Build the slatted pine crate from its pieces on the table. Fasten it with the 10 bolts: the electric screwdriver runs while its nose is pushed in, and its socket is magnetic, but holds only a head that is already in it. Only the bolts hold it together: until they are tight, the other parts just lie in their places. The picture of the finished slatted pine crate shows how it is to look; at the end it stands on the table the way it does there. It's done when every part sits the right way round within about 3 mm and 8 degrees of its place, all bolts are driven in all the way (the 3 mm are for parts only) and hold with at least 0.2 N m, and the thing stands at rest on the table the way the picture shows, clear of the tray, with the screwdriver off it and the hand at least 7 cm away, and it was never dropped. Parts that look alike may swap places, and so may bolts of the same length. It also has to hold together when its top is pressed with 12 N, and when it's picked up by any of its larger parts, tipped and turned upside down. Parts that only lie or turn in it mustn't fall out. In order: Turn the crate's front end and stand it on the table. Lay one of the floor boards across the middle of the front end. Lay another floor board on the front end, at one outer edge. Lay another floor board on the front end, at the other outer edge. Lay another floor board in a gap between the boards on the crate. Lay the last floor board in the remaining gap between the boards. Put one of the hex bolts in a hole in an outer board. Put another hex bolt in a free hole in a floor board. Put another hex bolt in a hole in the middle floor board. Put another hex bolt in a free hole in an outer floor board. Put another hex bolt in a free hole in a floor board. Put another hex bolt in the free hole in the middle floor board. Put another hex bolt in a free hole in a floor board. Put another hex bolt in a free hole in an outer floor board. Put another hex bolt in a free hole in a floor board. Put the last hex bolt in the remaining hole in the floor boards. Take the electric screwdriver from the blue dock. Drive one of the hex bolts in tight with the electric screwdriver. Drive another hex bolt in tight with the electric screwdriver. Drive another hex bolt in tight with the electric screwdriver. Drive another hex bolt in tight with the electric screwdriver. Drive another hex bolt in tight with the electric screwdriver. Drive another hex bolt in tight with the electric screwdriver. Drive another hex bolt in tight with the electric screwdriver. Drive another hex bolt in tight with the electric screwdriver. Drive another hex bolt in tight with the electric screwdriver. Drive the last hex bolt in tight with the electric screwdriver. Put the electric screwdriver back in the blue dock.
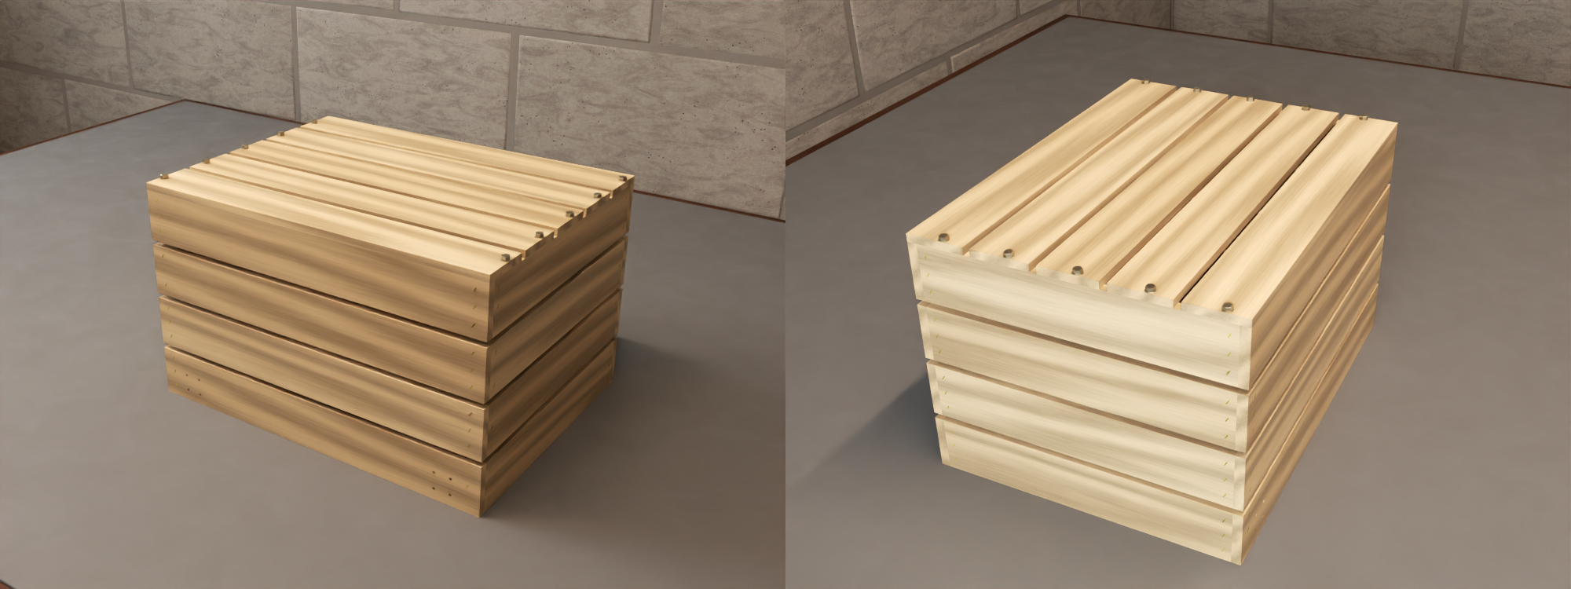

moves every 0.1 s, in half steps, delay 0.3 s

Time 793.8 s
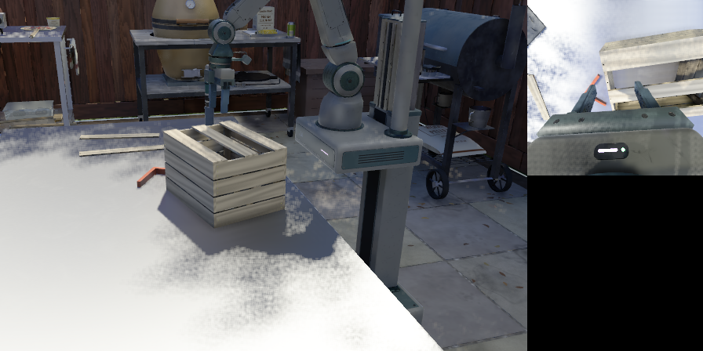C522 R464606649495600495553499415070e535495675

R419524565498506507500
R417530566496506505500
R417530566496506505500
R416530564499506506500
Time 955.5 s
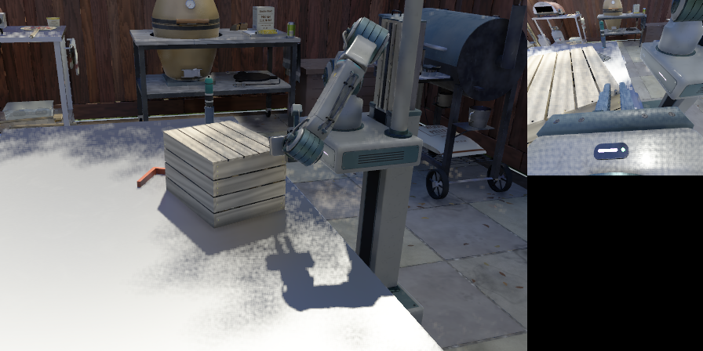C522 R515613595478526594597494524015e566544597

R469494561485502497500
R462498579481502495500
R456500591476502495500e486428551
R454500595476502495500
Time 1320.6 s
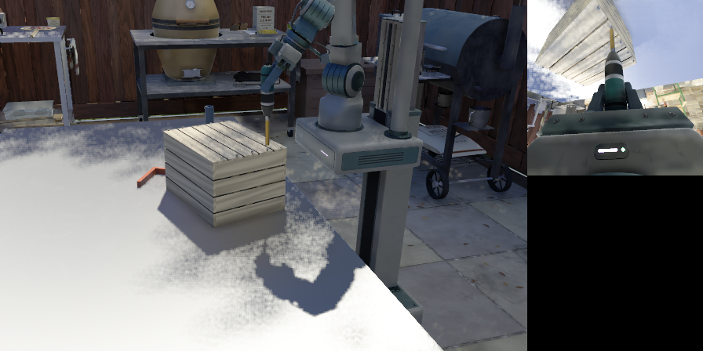C522 R501575588444583495509500400034e557492668

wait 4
R500500500
R500506500
R501510502
R501510502
R501510502
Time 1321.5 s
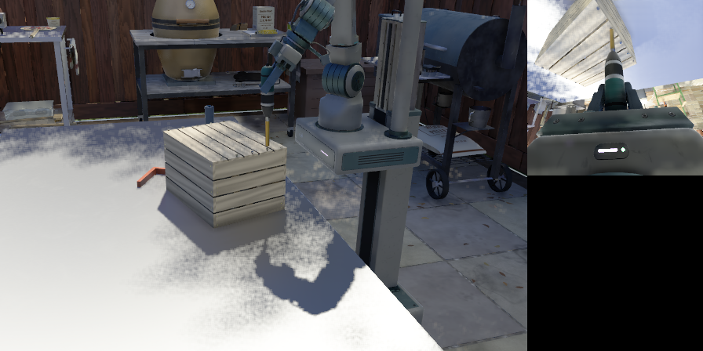C522 R501576588444583495509500400034e557492668

R500512500
R500512500
hold
R498508501
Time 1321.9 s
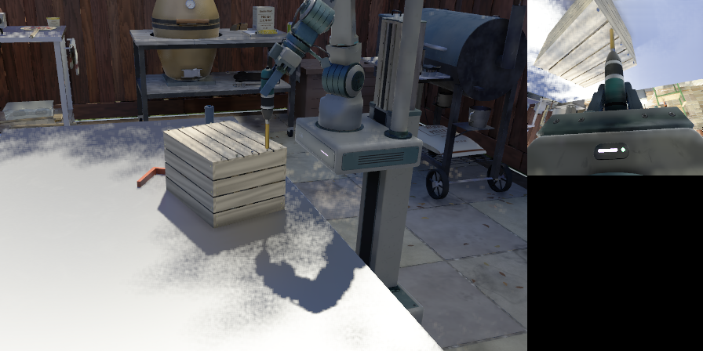C522 R501578588444583495509500400034e556492667

hold
R500508500
R500508500
R500510500
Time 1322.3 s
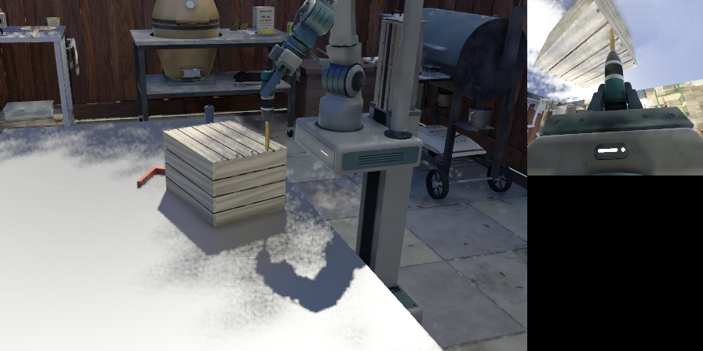C522 R501579588444583495509500400034e556492667

hold
hold
hold
R498510501
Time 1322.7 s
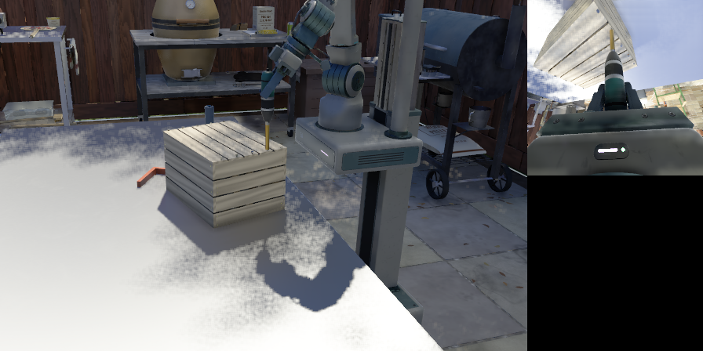C522 R501579588444582495509500400034e556493667

hold
hold
R499510498
hold
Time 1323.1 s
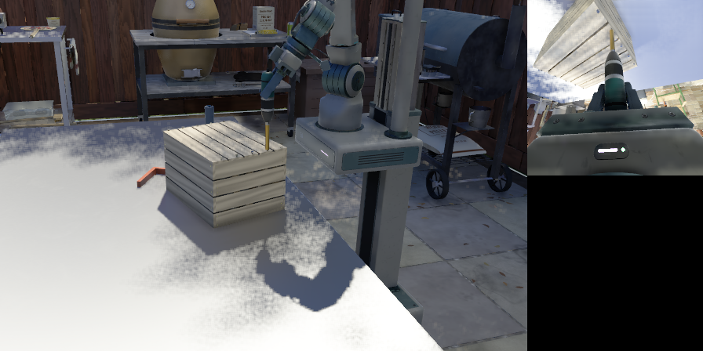C522 R501579588444582495509500400034e556493667

hold
R498510501
hold
hold
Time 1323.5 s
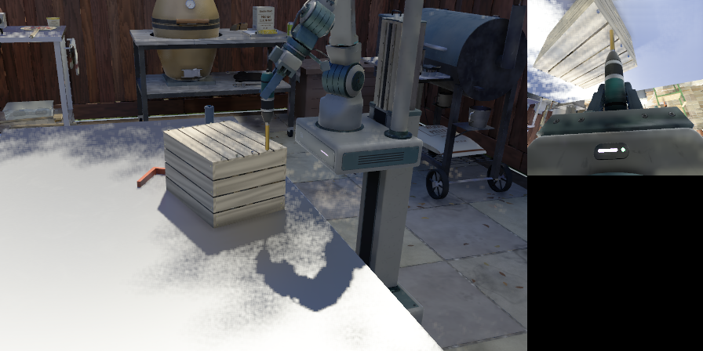C522 R501580588444582495509500400034e555493667

hold
R500510500
hold
hold
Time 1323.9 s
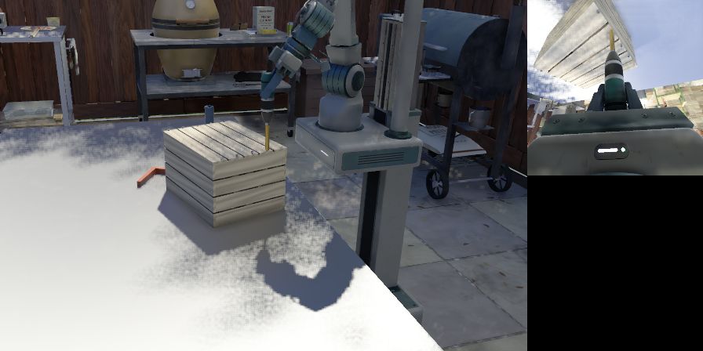C522 R501580588444582495509500400034e555493667

R497512500
hold
R498510501
hold
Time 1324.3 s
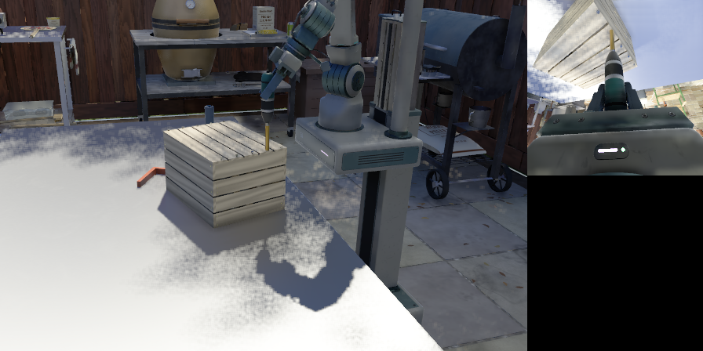C522 R501580588444582495509500400034e555493667

hold
hold
R500510500
hold
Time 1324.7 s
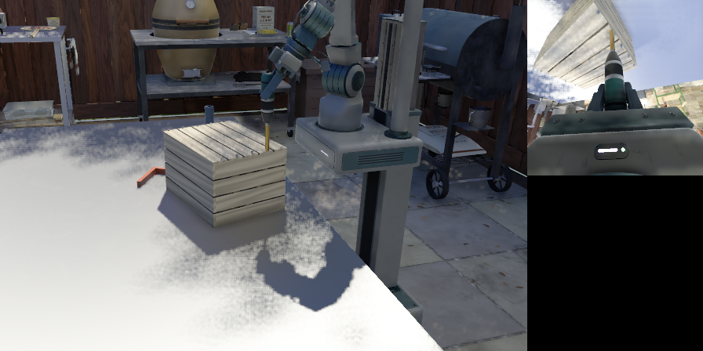C522 R501580588444582495509500400034e555493667

R498512501
hold
hold
hold
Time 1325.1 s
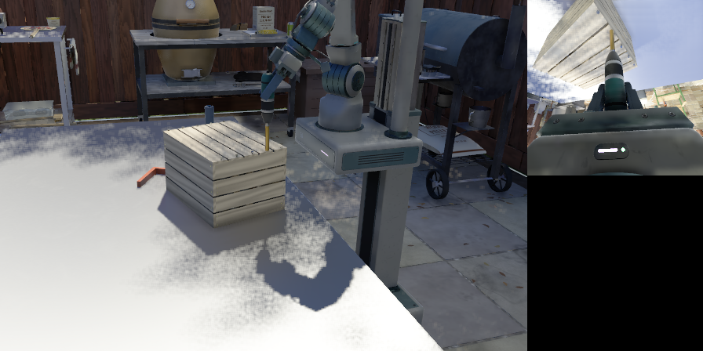C522 R501580588443582495509500400034e555493667

hold
hold
hold
hold
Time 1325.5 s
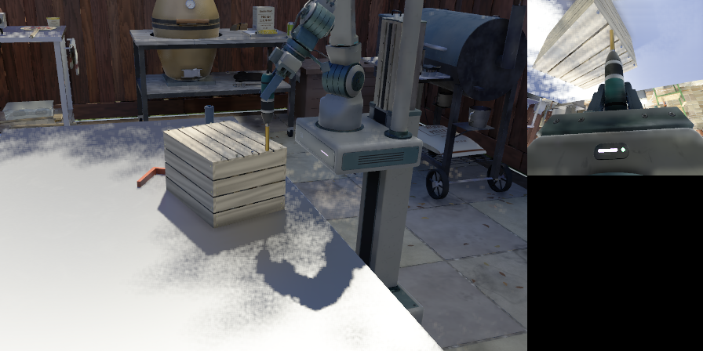C522 R501580588444582494509500400034e555493667

hold
hold
hold
hold
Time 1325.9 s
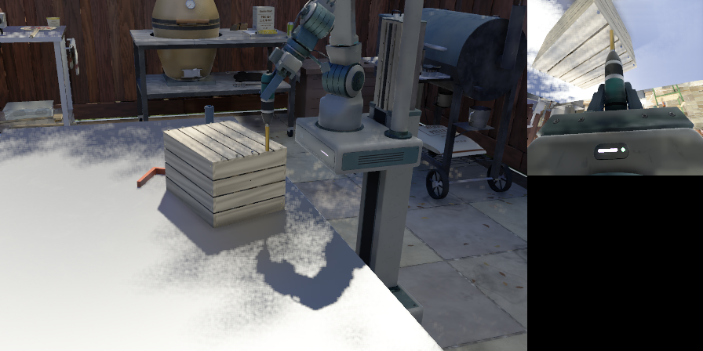C522 R501580588444582494510500400034e555493667

hold
hold
Re502500493
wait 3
R498508501
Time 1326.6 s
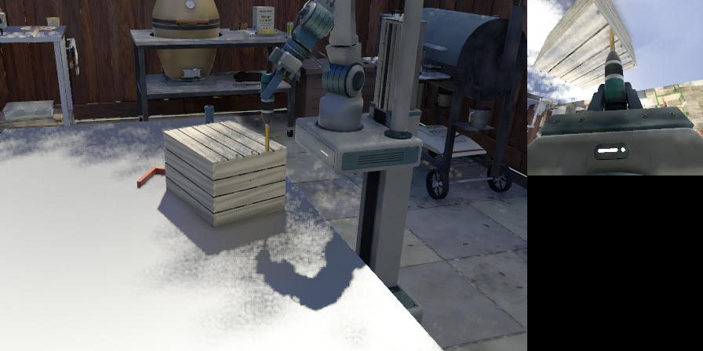C522 R501580588444583494509500400034e556493666

R500504500
R500500500
R500498500
R500498500
